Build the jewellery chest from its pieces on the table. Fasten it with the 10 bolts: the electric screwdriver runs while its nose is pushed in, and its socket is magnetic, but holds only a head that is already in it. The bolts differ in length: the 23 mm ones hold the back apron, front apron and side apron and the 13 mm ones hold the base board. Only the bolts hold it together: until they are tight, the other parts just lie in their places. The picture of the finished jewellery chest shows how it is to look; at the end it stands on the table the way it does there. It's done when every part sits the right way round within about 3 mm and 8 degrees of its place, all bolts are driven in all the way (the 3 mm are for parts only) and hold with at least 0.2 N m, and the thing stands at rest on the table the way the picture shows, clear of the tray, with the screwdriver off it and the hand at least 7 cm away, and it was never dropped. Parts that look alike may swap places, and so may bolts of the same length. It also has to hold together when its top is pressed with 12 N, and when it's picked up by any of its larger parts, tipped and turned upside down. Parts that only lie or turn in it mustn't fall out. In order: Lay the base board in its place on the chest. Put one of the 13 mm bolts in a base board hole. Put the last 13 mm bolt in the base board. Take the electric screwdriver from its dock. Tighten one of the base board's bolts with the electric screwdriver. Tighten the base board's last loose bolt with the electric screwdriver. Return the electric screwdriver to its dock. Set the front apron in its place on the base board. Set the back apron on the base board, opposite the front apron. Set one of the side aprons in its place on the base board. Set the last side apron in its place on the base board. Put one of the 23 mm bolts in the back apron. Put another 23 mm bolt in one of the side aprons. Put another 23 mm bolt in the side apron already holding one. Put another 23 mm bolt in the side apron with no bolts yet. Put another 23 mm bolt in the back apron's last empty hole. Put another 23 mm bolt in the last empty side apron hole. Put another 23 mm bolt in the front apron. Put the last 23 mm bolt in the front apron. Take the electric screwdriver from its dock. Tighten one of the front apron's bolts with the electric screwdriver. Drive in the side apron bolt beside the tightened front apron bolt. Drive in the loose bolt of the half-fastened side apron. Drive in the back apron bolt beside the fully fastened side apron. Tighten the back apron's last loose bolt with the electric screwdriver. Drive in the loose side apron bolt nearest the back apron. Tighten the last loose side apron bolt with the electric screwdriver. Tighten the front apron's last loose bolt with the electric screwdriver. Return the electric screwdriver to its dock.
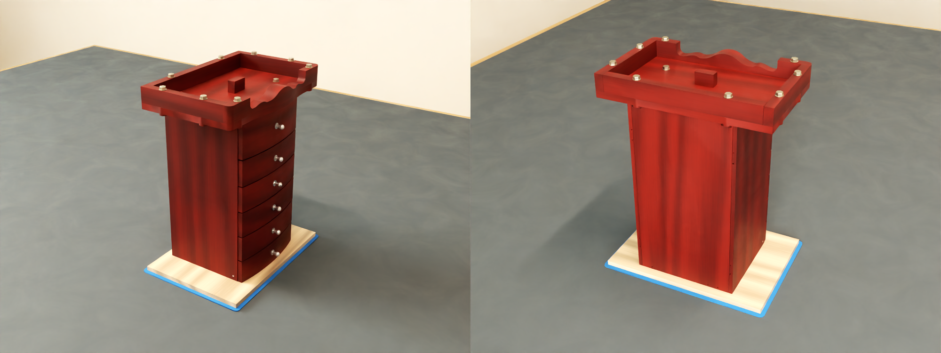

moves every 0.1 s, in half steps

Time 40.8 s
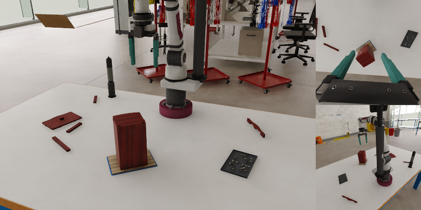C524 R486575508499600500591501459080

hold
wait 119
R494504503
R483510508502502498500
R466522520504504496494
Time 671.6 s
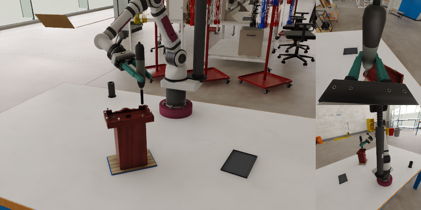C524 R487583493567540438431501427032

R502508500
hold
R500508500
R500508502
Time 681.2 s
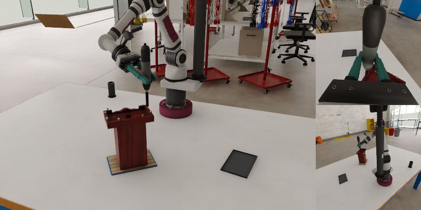C524 R492583487567541438432501427032

hold
hold
R500508500
hold
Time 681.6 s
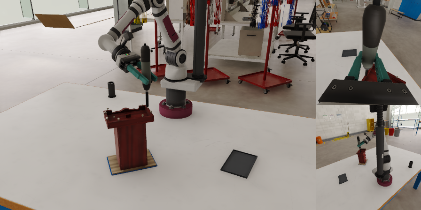C524 R492583487567540438432501427032

R502510500
hold
hold
hold
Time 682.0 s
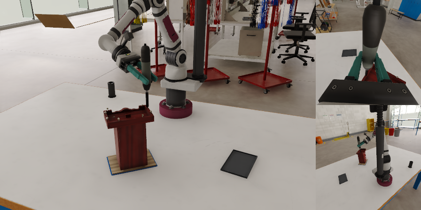C524 R492583487567541438431501427032

hold
hold
hold
R500510500
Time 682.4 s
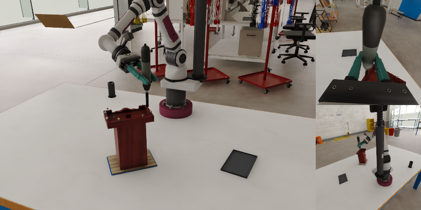C524 R492583487567541438432501427032

hold
hold
hold
hold
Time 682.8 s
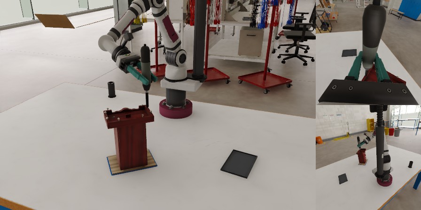C524 R492583487567540438432501427032

hold
hold
hold
hold
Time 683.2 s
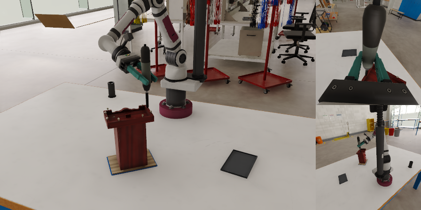C524 R492584487567540438432501427032

R502510500
hold
hold
hold
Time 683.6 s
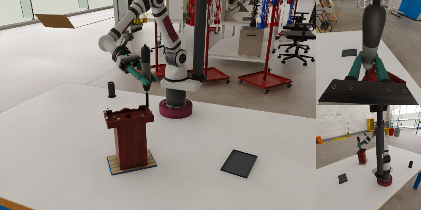C524 R492584487567541438431501427032

hold
hold
hold
R500510500
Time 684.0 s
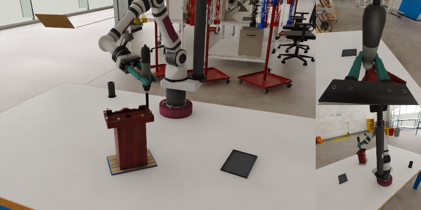C524 R492584487567541438431501427032

hold
hold
hold
R502510500
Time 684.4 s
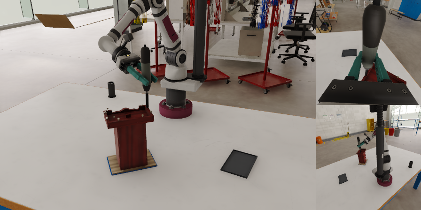C524 R492584487567540438431501427032

hold
hold
R500510500
hold
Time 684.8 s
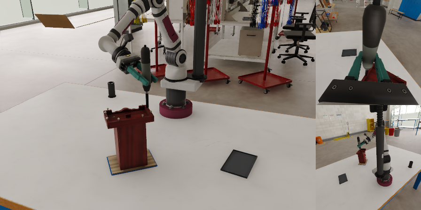C524 R492584487567540438431501427032

hold
R502510500
hold
hold
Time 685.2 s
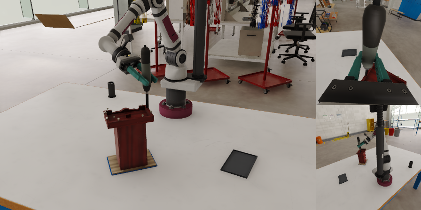C524 R492584487567540438431501427032

R500510500
hold
hold
hold
